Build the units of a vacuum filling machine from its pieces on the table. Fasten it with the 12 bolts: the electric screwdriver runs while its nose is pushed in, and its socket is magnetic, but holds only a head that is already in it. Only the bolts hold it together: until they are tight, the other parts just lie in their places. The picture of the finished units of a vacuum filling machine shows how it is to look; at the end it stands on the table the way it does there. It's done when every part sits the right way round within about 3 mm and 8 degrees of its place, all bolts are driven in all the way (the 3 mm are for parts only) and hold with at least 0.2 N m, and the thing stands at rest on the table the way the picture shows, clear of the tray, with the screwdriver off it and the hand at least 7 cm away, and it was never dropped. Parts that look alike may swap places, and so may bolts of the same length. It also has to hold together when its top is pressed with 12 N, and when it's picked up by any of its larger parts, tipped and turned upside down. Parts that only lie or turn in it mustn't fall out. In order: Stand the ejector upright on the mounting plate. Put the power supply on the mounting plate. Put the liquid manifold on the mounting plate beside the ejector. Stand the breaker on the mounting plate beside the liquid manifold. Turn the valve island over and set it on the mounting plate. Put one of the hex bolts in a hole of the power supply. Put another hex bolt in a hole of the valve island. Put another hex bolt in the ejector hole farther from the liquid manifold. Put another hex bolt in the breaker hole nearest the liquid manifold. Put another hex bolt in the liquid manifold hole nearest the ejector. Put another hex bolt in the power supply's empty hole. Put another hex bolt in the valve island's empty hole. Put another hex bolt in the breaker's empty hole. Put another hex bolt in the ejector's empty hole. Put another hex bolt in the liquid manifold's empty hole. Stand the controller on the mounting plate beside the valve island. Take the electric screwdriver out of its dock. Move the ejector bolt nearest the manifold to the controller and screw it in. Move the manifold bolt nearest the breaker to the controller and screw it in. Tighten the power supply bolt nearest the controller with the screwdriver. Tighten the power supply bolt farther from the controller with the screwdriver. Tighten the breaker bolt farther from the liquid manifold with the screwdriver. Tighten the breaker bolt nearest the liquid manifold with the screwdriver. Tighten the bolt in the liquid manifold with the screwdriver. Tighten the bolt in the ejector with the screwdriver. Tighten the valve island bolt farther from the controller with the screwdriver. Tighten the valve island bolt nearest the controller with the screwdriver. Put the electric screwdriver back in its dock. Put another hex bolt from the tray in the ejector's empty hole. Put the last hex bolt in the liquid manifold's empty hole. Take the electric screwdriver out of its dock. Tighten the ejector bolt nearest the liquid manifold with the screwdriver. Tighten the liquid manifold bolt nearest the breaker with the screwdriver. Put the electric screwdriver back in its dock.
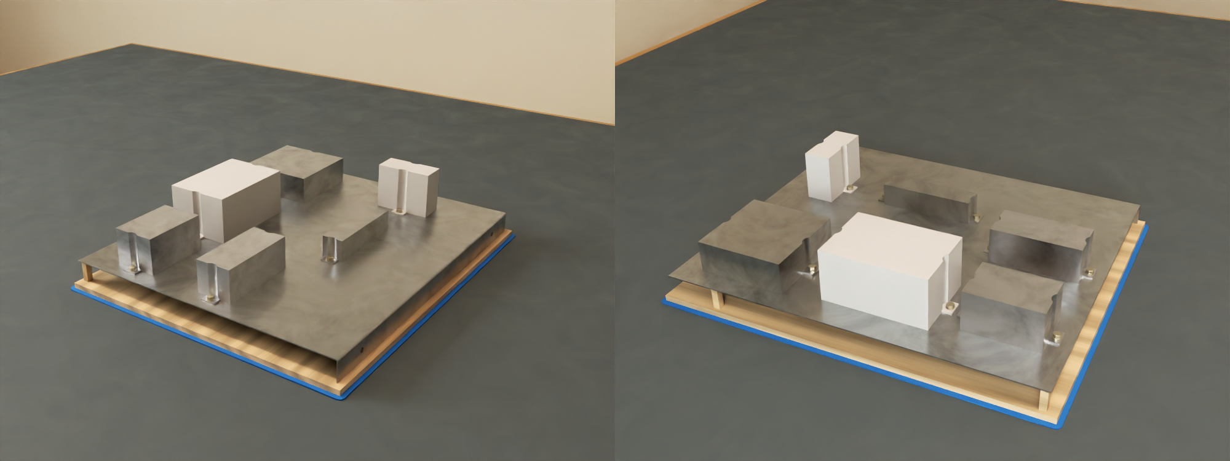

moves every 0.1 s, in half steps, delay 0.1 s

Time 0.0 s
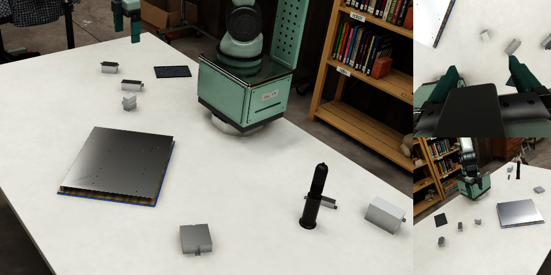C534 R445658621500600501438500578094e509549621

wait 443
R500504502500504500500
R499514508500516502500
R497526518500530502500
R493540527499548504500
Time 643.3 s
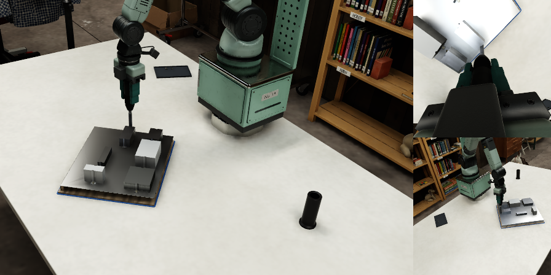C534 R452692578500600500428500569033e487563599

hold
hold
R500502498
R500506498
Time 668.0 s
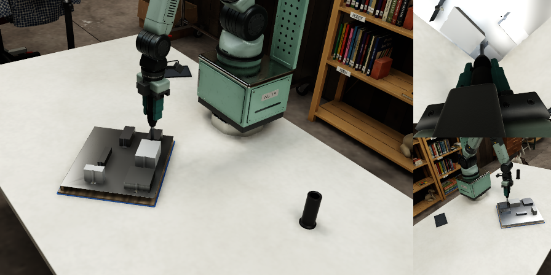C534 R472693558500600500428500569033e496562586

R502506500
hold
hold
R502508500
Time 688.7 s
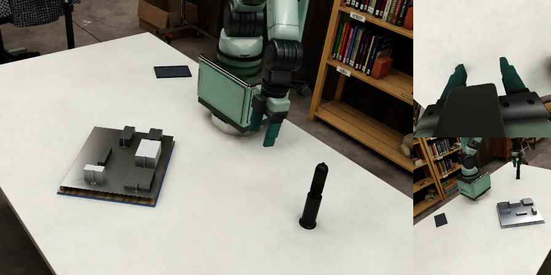C534 R541674510488599496464500593063e545559571

R407508547499536508500
R405508546499538508496
R405510546500540510500
R405510546500540510496
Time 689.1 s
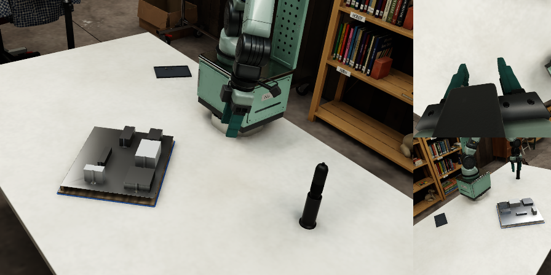C534 R521676520482598499492499600055e542557573

R407508547500542510500
R406506549500544510496
R408508553502544511500
R409510555502544511496
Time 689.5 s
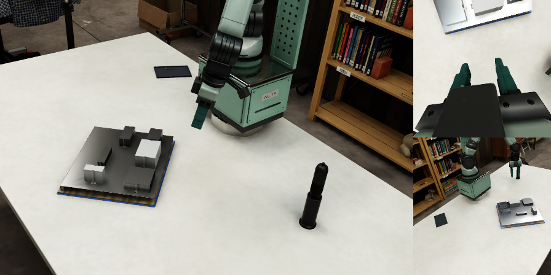C534 R501677531476597507525499597047e539557573

R409512555504544511500
R409512557504546511495
R412512560505546509500
R418512561507546509496
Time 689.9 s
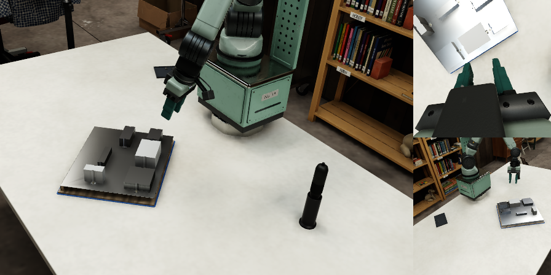C534 R482680544473595518555500583038e533560568

R419514569508548510500
R425514572507546507496
R427514579507546507500
R435514582509546508496
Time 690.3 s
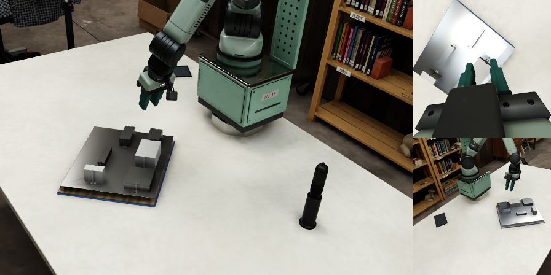C534 R465683560477592533581500558030e525566562

R443514583509546506500e448528483
R448516586509546506495
R452518591510546504500
R458516592510546504496
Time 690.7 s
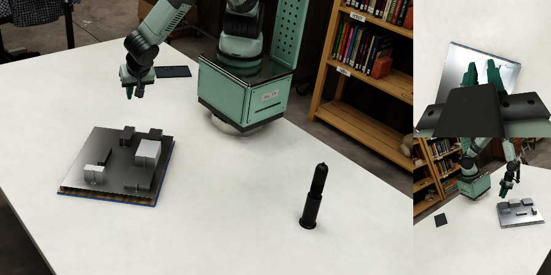C534 R453687579488588545597500526021e513572559

R463516595510546502500
R469516598510546502496
R474516601510548500500
R479514598510546500500
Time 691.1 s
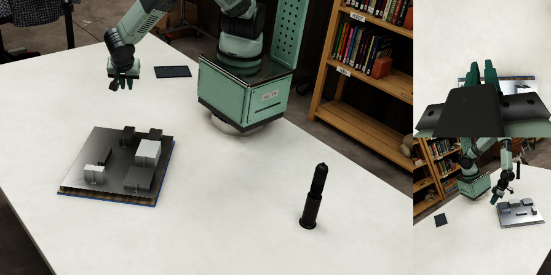C534 R446690601505585553600500491013e498580560

R487516599511546498500e425534525
R493516600509546497500
R499516601509546497500
R505516598509546495503
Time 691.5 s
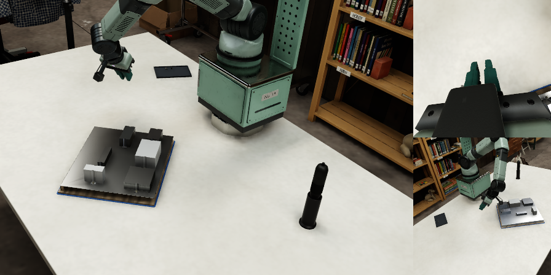C534 R445693622525581554590500457013e482588567

R511518599509546495500
R517518600509546493500
R522516593507546493495
R526516596507546493500
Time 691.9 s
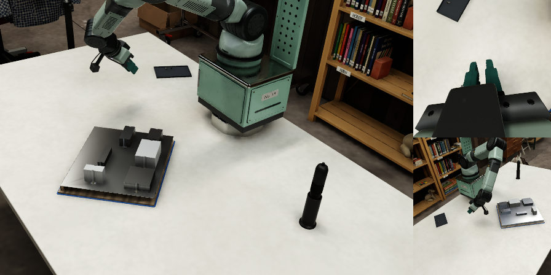C534 R449697644547575546570500428015e467598578

R531518593505546493500
R537518592506546491500
R540518588504544490500
R540520588503544492500
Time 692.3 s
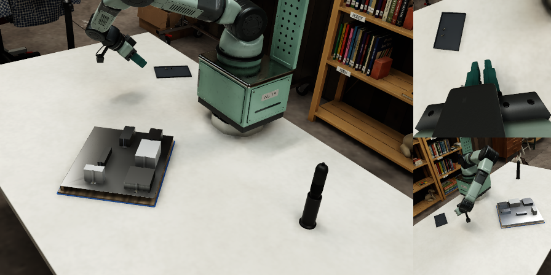C534 R457701664565570529541499409011e455607596

R540520588503542492500
R540520588504542490500
R538520586502540490500
R536520587499540492500
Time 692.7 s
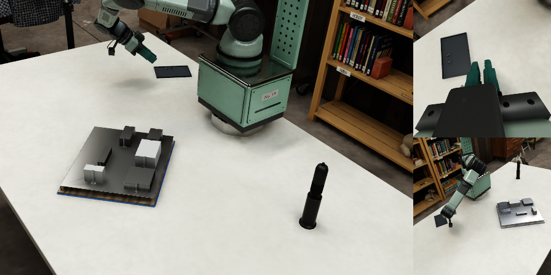C534 R465705683576565507510500401011e449618620

R531520589499538494500
R533520589499538492500
R532520587499536492500
R532524583499534492500
